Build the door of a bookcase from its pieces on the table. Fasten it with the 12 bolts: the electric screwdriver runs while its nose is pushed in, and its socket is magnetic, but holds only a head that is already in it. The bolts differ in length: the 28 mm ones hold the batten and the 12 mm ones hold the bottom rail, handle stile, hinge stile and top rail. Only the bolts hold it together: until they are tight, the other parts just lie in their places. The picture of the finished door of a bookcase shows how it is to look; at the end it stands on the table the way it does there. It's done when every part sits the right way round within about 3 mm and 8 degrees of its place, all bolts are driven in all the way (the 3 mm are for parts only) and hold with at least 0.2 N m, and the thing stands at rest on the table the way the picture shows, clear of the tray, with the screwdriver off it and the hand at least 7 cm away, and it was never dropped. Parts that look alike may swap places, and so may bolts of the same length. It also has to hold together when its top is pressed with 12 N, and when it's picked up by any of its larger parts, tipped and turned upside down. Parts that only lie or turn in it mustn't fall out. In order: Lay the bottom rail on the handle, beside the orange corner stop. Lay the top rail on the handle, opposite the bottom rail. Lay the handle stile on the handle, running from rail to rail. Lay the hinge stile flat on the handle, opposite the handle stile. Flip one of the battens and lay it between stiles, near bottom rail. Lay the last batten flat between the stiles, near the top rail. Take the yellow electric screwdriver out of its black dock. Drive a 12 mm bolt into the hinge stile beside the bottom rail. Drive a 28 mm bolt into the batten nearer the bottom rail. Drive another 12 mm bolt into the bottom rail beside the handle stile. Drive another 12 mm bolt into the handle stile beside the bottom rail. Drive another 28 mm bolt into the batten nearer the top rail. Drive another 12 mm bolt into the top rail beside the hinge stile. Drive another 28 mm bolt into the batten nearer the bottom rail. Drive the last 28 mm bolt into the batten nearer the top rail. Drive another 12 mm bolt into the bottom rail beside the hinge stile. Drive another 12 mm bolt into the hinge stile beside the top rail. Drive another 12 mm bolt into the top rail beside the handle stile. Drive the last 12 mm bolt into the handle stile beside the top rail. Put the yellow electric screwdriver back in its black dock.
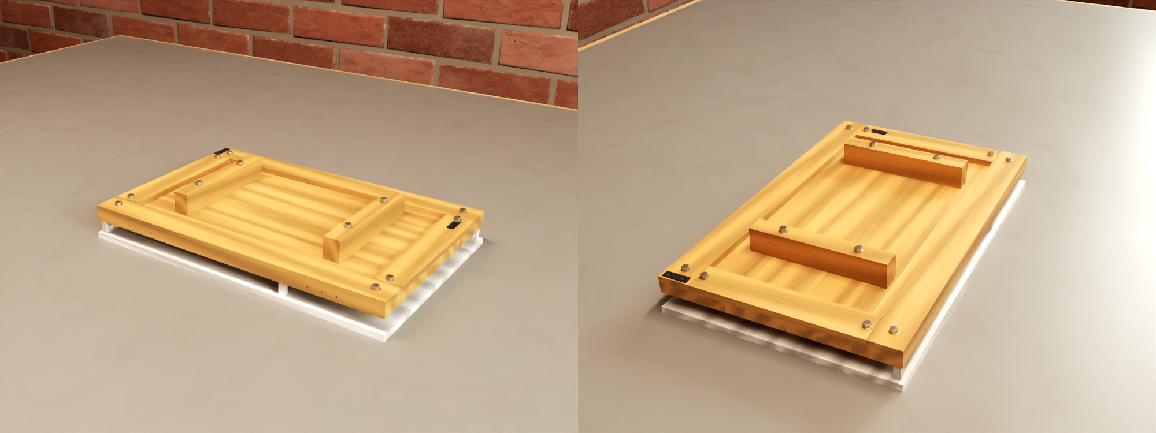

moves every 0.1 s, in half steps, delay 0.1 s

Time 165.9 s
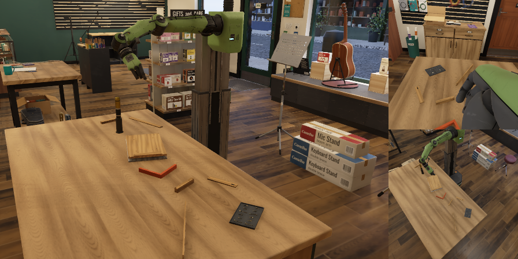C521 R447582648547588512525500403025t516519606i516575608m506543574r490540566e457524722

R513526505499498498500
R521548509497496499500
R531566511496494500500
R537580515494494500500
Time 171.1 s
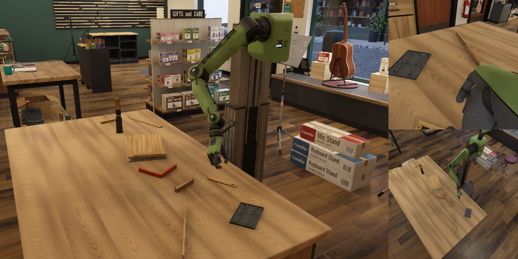C521 R539667587538590478447502415025t516519606i516575608m506543574r490540566e511583676

hold
hold
hold
hold
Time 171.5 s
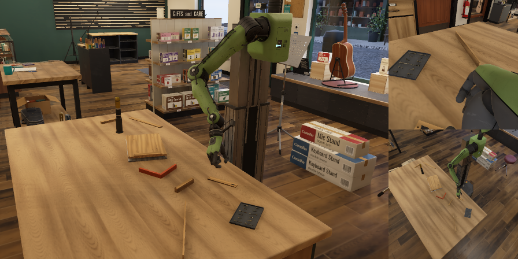C521 R539667587538590478447502415025t516519606i516575608m506543574r490540566e511583675

hold
hold
hold
hold
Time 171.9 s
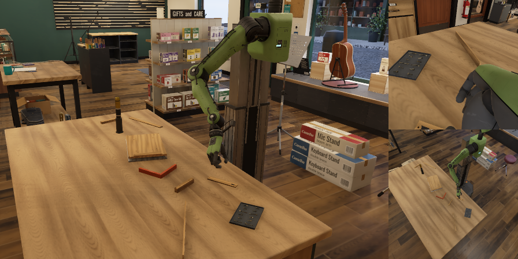C521 R539667587538590478447502415025t516519606i516575608m506543574r490540566e511583675

hold
hold
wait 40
R500502500
R497518499
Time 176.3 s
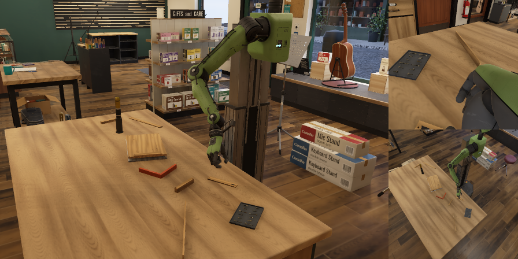C521 R539667587538590478447502415025t516519606i516575608m506543574r490540566e511583675

R497538497
R499558498
R504566498500498500500
R509564501
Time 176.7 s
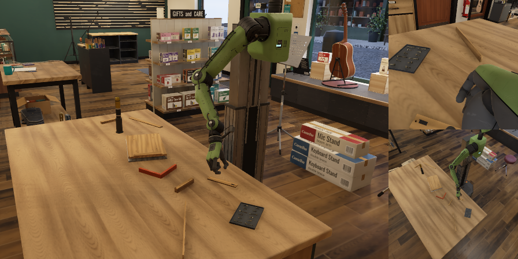C521 R538676587538590478447502415025t516519606i516575608m506543574r490540566e517588676

R510556503500498500500
R507544501
R503530501
R500516500
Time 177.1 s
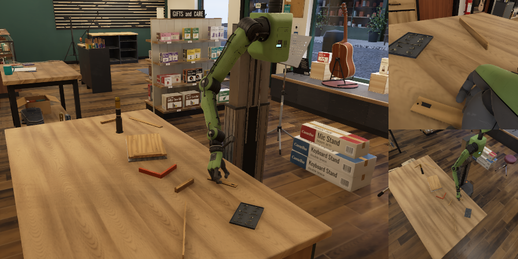C521 R540687587539590478448502415025t516519606i516575608m506543574r490540566e526596674

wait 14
Ri500501501
hold
hold
hold
hold
hold
hold
hold
hold
hold
Ri499501501
hold
hold
hold
Ri499502500
